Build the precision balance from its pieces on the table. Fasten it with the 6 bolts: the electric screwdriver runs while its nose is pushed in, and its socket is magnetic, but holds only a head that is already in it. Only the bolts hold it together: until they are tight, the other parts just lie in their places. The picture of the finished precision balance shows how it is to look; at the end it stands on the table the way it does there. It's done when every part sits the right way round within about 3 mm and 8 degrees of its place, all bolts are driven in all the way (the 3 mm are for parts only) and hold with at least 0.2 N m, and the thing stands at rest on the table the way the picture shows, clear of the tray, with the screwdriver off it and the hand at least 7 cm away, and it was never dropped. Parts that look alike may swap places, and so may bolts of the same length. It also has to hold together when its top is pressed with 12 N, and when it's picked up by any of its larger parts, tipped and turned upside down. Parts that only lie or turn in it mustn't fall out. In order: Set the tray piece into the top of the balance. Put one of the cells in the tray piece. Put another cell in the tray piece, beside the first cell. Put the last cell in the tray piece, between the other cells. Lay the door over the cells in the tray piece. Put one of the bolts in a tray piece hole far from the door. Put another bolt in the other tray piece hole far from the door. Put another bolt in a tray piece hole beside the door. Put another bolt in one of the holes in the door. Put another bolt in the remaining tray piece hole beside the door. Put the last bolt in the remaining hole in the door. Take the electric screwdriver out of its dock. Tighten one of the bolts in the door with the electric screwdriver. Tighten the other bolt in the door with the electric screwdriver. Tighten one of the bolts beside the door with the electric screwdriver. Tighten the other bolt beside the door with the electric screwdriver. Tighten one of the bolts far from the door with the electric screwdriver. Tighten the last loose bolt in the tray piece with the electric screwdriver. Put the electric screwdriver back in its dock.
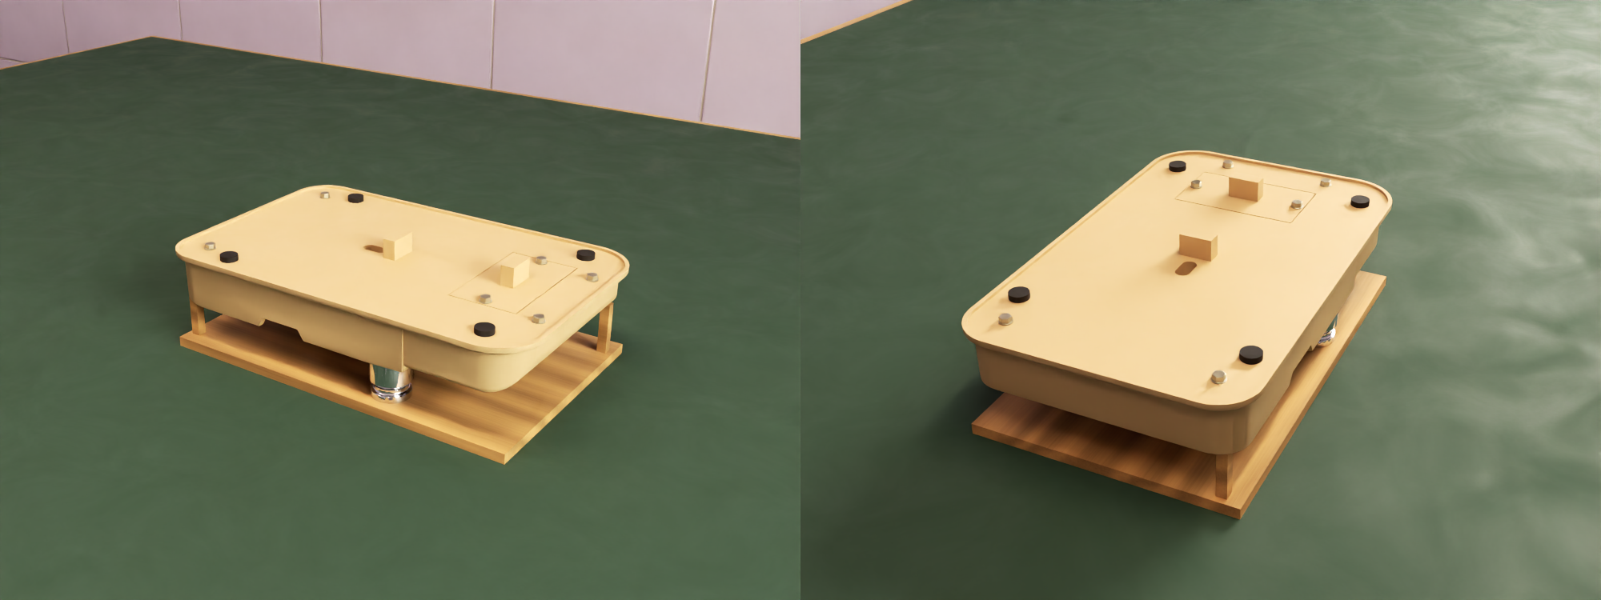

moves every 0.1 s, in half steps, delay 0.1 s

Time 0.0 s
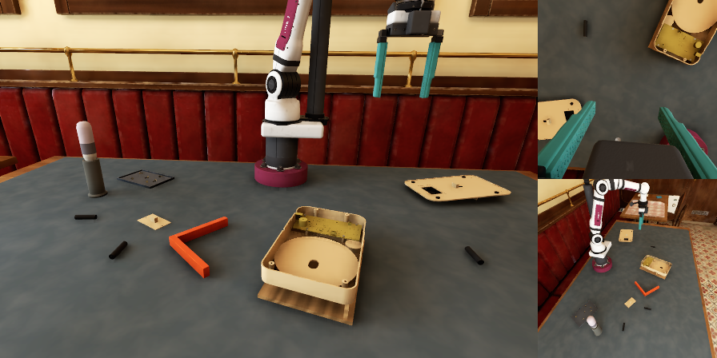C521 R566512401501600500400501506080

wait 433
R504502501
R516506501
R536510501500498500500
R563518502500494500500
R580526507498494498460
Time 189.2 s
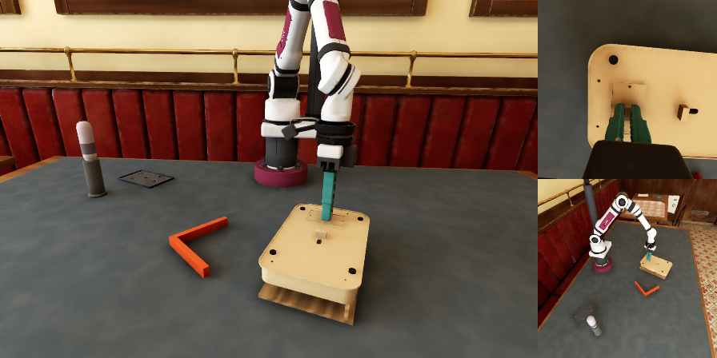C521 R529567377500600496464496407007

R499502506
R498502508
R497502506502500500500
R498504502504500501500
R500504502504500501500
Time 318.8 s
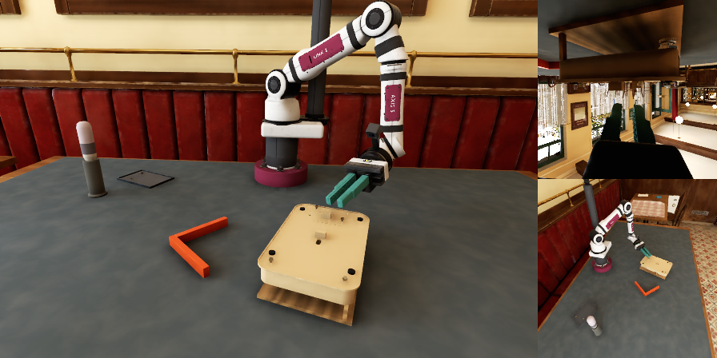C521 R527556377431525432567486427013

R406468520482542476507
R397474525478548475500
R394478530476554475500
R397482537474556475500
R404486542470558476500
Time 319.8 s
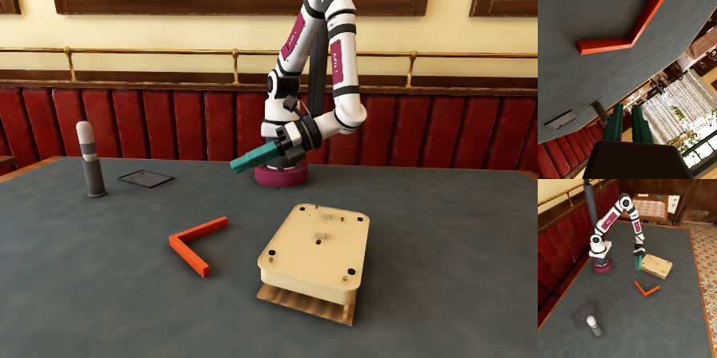C521 R479548397410543498470433432010

R439498551465560489500
R445502550465560491500
R452502550467560493500
R456500548466560495500
R460502547465560499500
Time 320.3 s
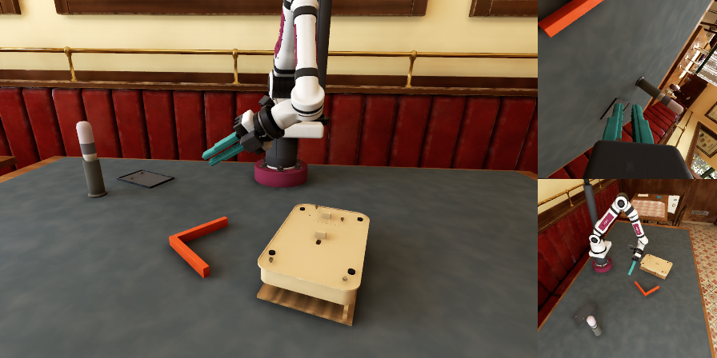C521 R464548410422555530439423483010

R463504546467562502500
R467506544467562502500
R469506543469562504500
R470506541468560506500
R472504539470560508500
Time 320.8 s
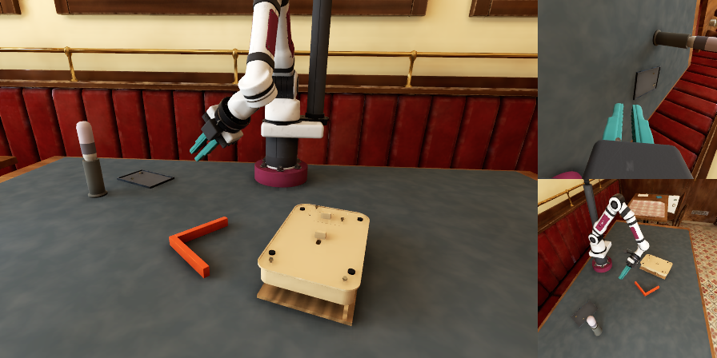C521 R455549422444566550448425542010

R474502540472562509500
R476502538472562509500
R477504534473560511500
R477504532475562511500
R478504530477562514500
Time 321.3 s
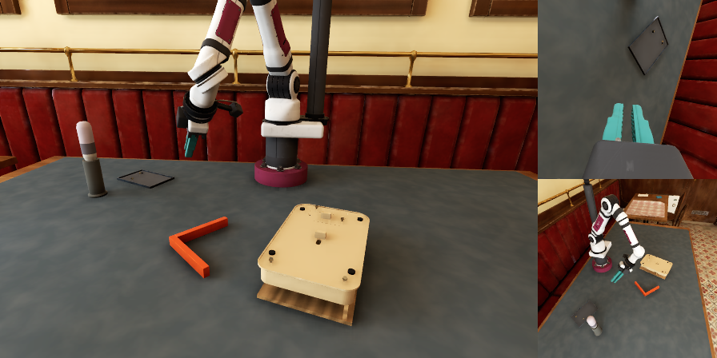C521 R449550432470577557492439579010

R478504528477562514500
R478504528477562514500
R476504530479562514500
R474504530481562515500
R472504527482562517500
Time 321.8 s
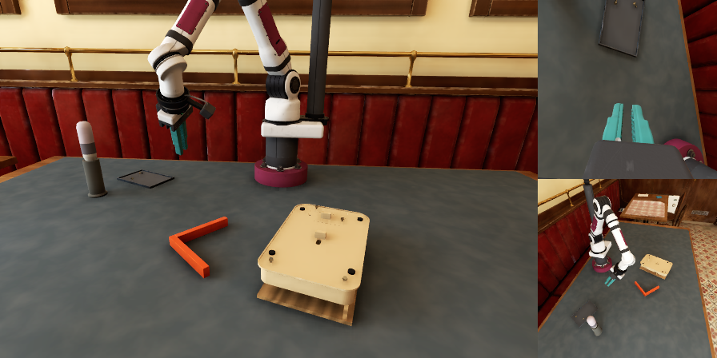C521 R442551440493586551547458578010

R470506527482564517500
R468508526483564515500
R466510526485562515500
R466510528486564518500
R462510529486564518500
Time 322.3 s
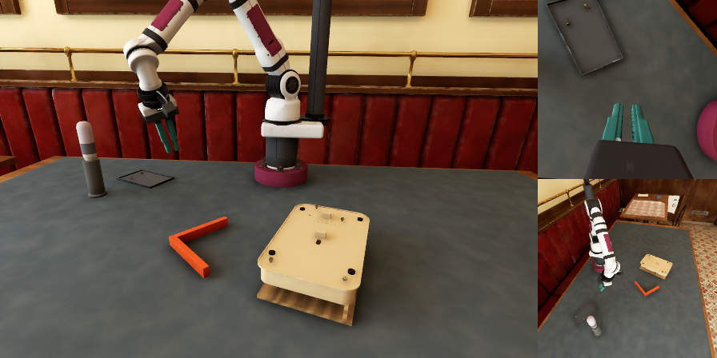C521 R433554447507593537589478539010

R459508531487564516500
R457510534487564516500
R456512538489564516500
R451516541489564516500
R447520543489564516500
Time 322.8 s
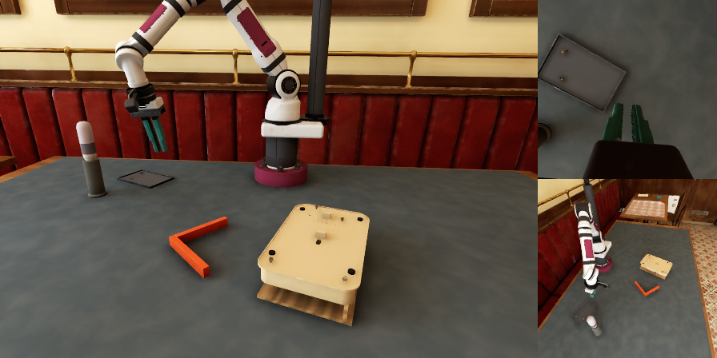C521 R421557457511598519598492481010

R444526546489564516500
R441532550489566516500
R436538555491566517500
R436542559491562515500
R445546554491554513500
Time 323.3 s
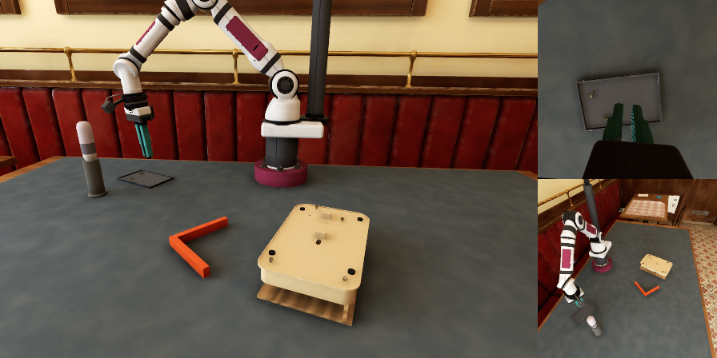C521 R405566472506600503569498427010

R458546547494542511500
R474540530498524510500
R489532512501510506500
R498518502
R498504500500500502500
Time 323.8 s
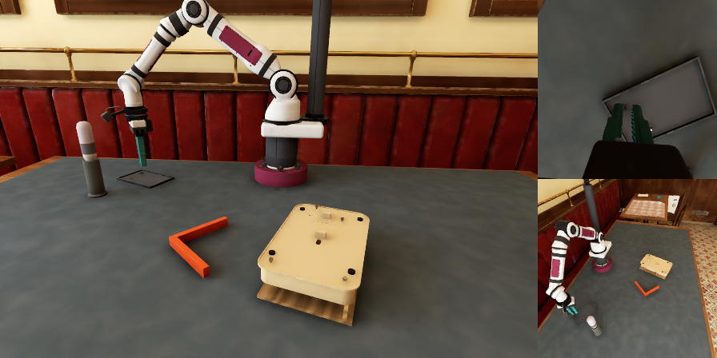C521 R399575479500600499551499414010

hold
R500500500
hold
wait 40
R496504497
R491510494500498500500
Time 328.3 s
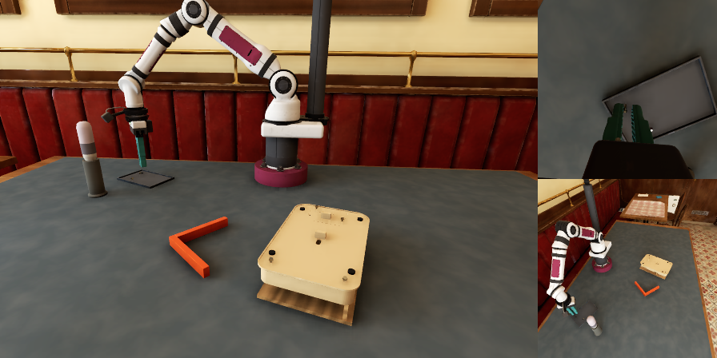C521 R398576479500600499551499414010

R484518489
R482526486500496500500
R484526489
R489522494
R494516497
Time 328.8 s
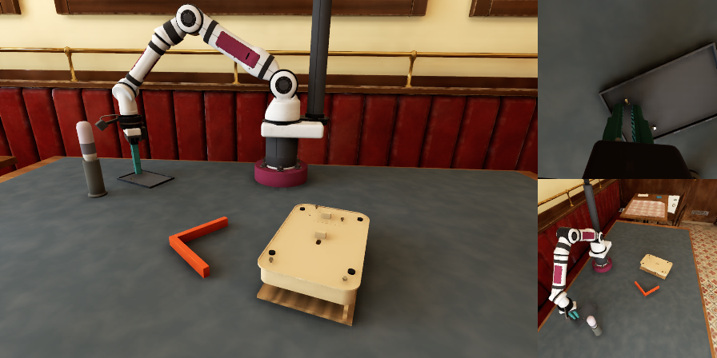C521 R395582476500600499553499415010

R498506500
R500504500500500500490
hold
hold
hold
